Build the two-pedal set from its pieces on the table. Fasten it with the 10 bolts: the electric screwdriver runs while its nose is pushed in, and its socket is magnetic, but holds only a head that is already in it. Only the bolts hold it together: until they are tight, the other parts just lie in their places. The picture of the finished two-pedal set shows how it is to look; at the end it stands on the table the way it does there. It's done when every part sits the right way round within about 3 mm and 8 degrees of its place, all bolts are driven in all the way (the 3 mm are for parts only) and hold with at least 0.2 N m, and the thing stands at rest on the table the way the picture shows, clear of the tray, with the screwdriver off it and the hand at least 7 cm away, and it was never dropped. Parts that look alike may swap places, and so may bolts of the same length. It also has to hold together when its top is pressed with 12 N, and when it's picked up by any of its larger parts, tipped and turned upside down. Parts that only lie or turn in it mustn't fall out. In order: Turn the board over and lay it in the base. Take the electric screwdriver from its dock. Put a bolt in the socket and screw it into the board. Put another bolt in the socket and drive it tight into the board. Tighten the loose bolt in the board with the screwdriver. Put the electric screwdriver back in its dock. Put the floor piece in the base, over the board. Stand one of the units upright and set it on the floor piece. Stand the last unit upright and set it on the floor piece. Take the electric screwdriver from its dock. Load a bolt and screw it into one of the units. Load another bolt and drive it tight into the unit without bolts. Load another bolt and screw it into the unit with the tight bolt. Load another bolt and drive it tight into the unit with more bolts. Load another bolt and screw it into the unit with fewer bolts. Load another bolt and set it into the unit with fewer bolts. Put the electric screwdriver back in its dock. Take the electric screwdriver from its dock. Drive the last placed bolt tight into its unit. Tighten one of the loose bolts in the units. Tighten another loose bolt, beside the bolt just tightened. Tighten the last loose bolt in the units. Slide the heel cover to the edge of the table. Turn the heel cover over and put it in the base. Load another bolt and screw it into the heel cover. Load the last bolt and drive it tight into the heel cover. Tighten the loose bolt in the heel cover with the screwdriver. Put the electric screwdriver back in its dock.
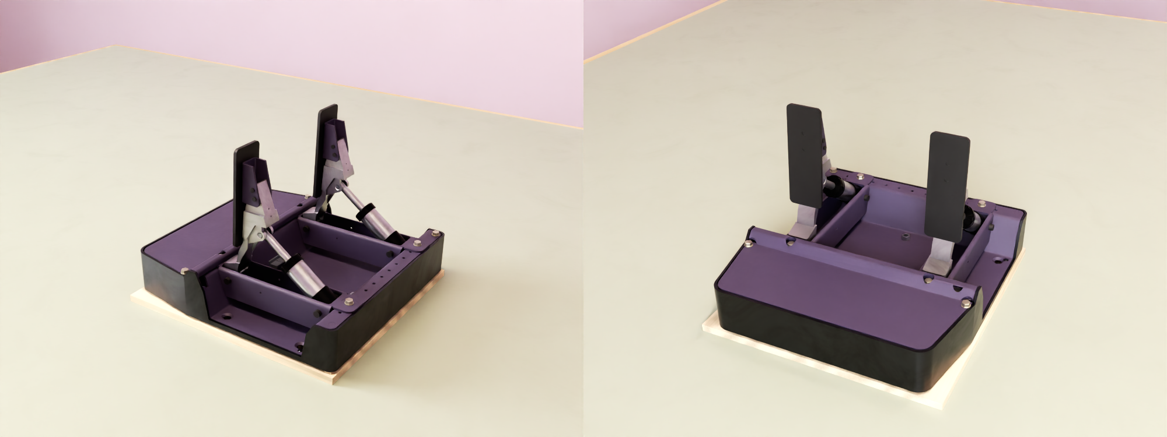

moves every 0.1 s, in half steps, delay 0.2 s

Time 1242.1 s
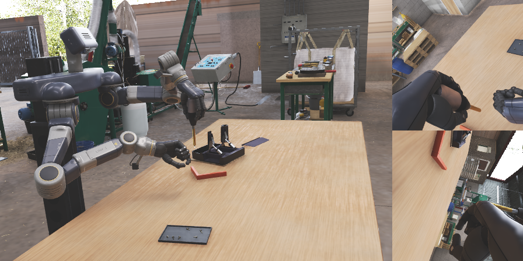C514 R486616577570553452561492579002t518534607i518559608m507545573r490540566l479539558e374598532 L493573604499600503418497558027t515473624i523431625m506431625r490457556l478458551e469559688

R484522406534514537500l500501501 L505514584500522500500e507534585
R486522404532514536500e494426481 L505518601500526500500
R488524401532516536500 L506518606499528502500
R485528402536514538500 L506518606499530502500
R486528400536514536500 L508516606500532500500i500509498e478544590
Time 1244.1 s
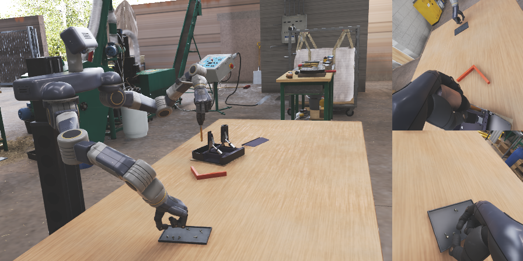C514 R474639507483598512587509549002t518534607i519559608m507544574r490540566l478539560e402576531 L501594689501600502488498599027t515474624i523431625m506431625r490457556l478458551e448588747

L497520501
L497508501
hold
hold
hold
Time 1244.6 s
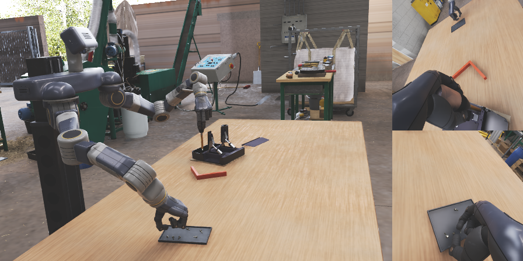C514 R474639506483598512587509549002t518534607i519559608m507544574r490540566l478539560e402576531 L501601689501600503488497599027t515474624i523431625m506431625r490457556l478458551e446591746

hold
hold
hold
hold
hold
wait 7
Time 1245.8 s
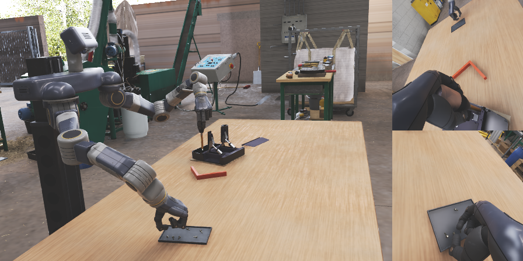C514 R474639506483598512587509549002t518534607i519559608m507544574r490540566l478539560e402576531 L501601689501600503488497599027t515474624i523431625m506431625r490457556l478458551e446591746

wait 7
Lt502481494
hold
hold
hold
hold
hold
hold
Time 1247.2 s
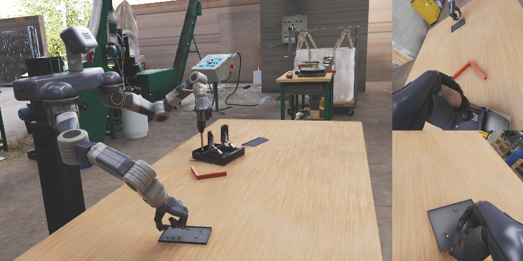C514 R474639506483598512587509549002t518534607i519559608m507544574r490540566l478539560e402576531 L501601689501600503488497599027t515473624i523431625m506431625r490457556l478458551e446591746

hold
hold
hold
hold
hold
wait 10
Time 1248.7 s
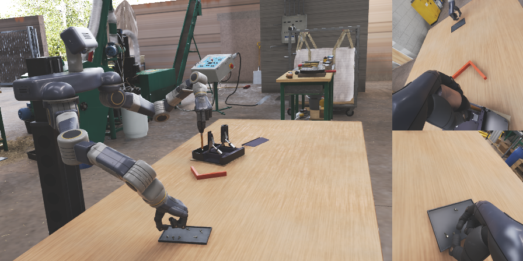C514 R474639506483598512587509549002t518534607i519559608m507544574r490540566l478539560e402576531 L501601689501600503488497599027t515473624i523431625m506431625r490457556l478458551e446591746

hold
hold
hold
hold
hold
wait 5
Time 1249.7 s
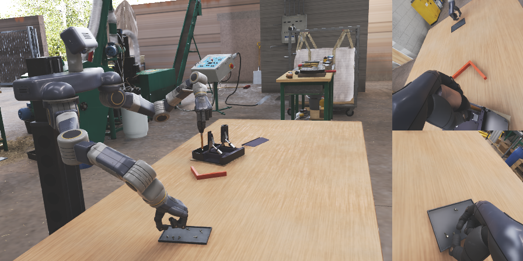C514 R474639506483598512587509549002t518534607i519559608m507544574r490540566l478539560e402576531 L501601689501600503488497599027t515473624i523431625m506431625r490457556l478458551e446591746

hold
hold
hold
hold
hold
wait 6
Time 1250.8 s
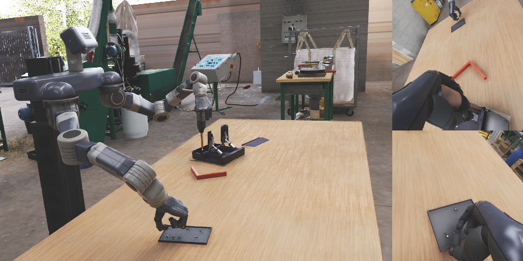C514 R474639506483598512587509549002t518534607i519559608m507544574r490540566l478539560e402576531 L501601689501600503488497599027t515473624i523431625m506431625r490457556l478458551e446591746

hold
hold
hold
hold
hold
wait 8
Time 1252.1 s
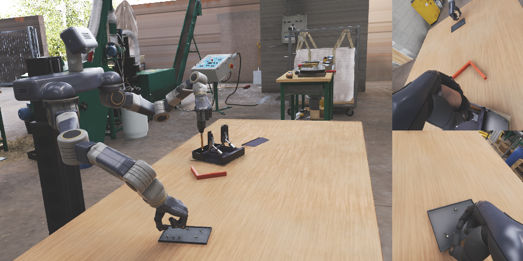C514 R474639506483598512587509549002t518534607i519559608m507544574r490540566l478539560e402576531 L501601689501600503488497599027t515473624i523431625m506431625r490457556l478458551e446591746

hold
hold
hold
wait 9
Li498510497
hold
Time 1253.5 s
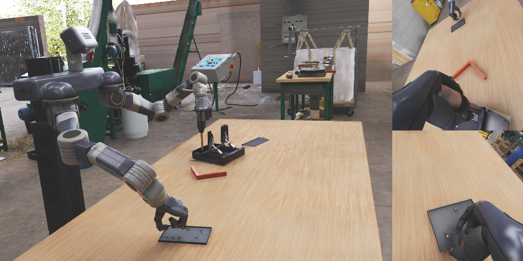C514 R474639506483598512587509549002t518534607i519559608m507544574r490540566l478539560e402576531 L501601689501600503488497599027t515473624i523431625m506431625r490457556l478458551e446591746

hold
hold
hold
hold
hold
hold
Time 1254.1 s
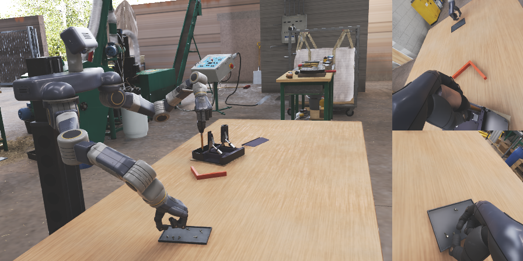C514 R474639506483598512587509549002t518534607i519559608m507544574r490540566l478539560e402576531 L501601689501600503488497599027t515474624i523431625m506431625r490457556l478458551e446591746

hold
hold
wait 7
Li499509498
hold
hold
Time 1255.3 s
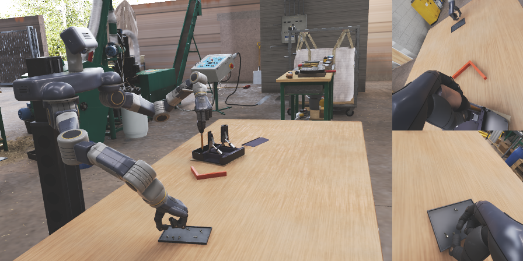C514 R474639506483598512587509549002t518534607i519559608m507544574r490540566l478539560e402576531 L501601689501600503488497599027t515474624i523431625m506431625r490457556l478458551e446591746

hold
hold
hold
hold
hold
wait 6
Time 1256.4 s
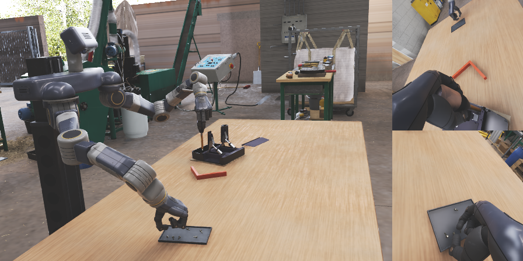C514 R474639506483598512587509549002t518534607i519559608m507544574r490540566l478539560e402576531 L501601689501600503488497599027t515473624i523431625m506431625r490457556l478458551e446591746

hold
hold
Lt501481494
hold
hold
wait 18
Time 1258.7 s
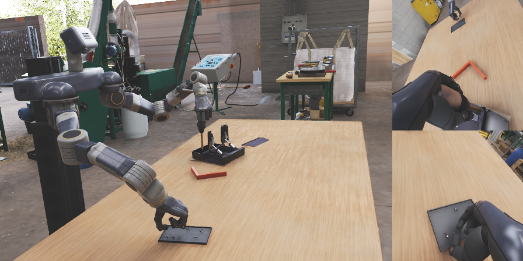C514 R474639506483598512587509549002t518534607i519559608m507544574r490540566l478539560e402576531 L501601689501600503488497599027t515473624i523431625m506431625r490457556l478458551e446591746

hold
hold
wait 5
Lt500481495
hold
hold
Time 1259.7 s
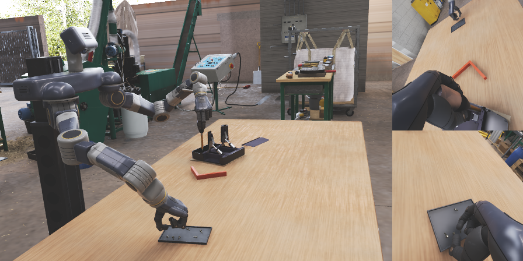C514 R474639506483598512587509549002t518534607i519559608m507544574r490540566l478539560e402576531 L501601689501600503488497599027t515473624i523431625m506431625r490457556l478458551e446591746

hold
hold
Lt502481494
hold
hold
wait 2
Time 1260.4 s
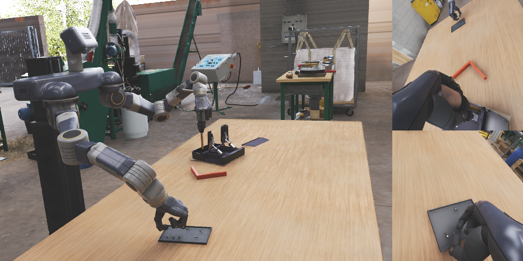C514 R474639506483598512587509549002t518534607i519559608m507544574r490540566l478539560e402576531 L501601689501600503488497599027t515473624i523431625m506431625r490457556l478458551e446591746

hold
hold
hold
hold
hold
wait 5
